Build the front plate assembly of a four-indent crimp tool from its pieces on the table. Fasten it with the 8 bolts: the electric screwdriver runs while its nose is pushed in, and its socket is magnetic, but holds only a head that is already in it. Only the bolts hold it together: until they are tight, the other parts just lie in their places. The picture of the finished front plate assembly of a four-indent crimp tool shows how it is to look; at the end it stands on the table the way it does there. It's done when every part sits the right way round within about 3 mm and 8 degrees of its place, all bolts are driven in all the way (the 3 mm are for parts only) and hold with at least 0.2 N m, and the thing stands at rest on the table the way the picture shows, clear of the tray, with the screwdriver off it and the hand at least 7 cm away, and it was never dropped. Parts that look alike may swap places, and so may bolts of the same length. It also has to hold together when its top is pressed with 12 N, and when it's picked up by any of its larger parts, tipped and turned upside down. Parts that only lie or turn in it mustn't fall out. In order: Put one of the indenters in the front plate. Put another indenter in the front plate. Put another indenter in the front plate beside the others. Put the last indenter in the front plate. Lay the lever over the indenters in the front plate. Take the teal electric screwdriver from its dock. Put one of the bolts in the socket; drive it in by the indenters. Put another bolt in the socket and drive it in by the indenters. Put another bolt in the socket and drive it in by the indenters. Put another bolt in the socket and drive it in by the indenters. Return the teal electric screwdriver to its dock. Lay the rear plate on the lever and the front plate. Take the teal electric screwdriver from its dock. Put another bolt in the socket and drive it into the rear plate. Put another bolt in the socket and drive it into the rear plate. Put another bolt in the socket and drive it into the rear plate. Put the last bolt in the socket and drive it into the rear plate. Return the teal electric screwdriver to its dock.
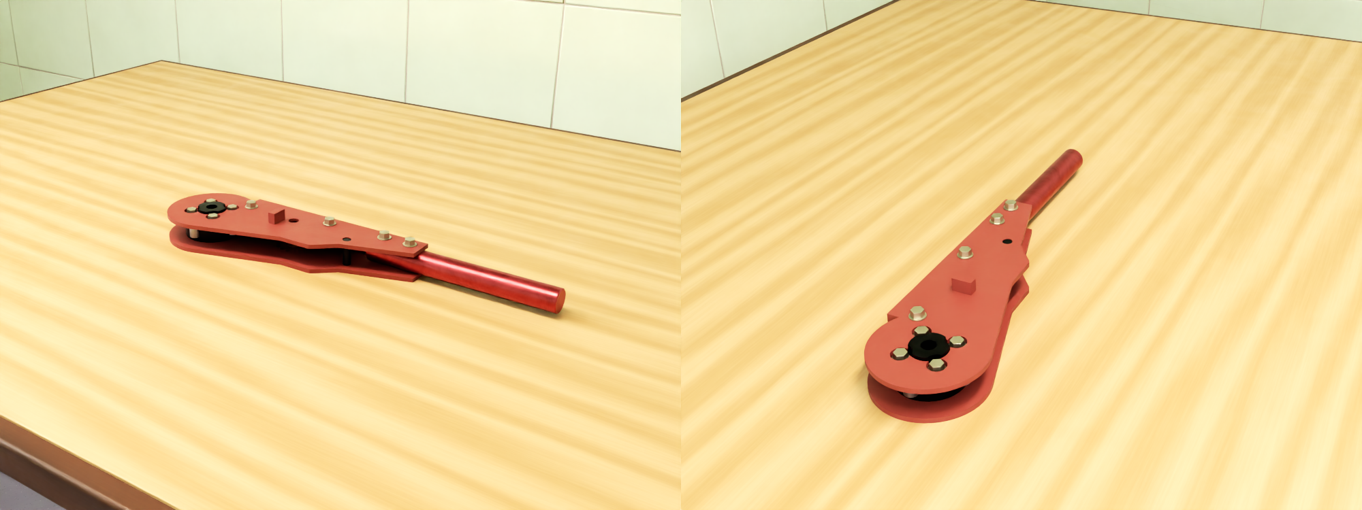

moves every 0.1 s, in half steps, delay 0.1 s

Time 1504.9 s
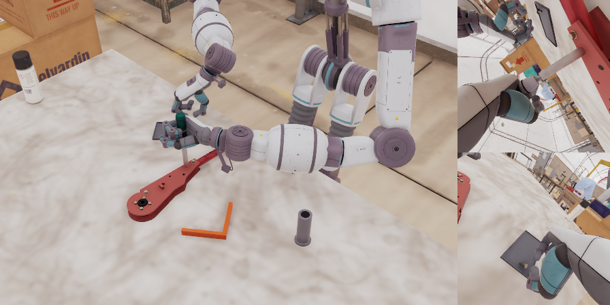C541 R460789631500600499400500495005t524540633i526576635m508554593e474726748 L440753561404497472528506404000t547423628i530448580m508450580e612753544

hold
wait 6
Lm499499499
Li500492494
hold
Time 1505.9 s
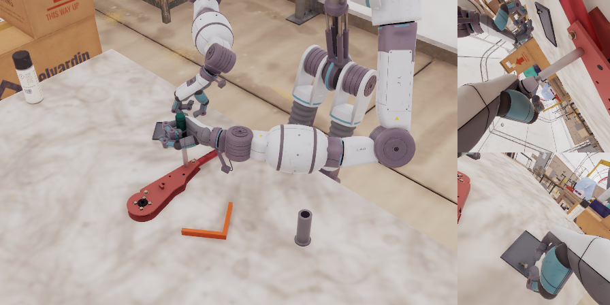C541 R460789631500600499400500495005t524540633i526576635m508554593e474726748 L440754561404498472528506404000t547423628i530448580m507450580e612753544

hold
hold
Li502493493m501499499
hold
hold
hold
Lm500500499
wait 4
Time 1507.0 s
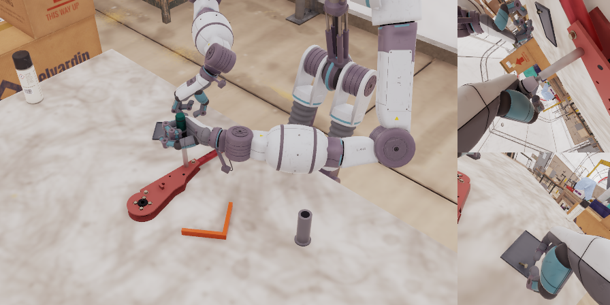C541 R460789631500600499400500495005t524540633i526576635m508554593e474726748 L440754561404498472528506404000t547423628i530448580m508450580e612753544

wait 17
Lm500500498
hold
hold
hold
hold
hold
Lm500499499
hold
hold
hold
hold
hold
hold
hold
hold
hold
hold
hold
hold
hold
hold
Lm500500499
hold
hold
hold
hold
hold
hold
hold
hold
hold
Li501493493m500499500
hold
hold
hold
Lm500499499
hold
hold
hold
R499504496 L499502503m500500498
R496512489 L499498503
